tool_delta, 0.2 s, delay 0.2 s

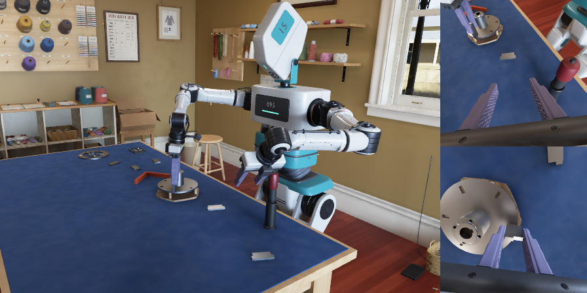R -178 530 1412, -6 100 0, -5 0 -100, 33. L 103 418 1122, -25 72 65, 94 2 33, 62. Base. Camera 622, 1 26 97, 100 -3 0

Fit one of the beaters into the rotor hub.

R499499502500500500490 L518490562495480543496
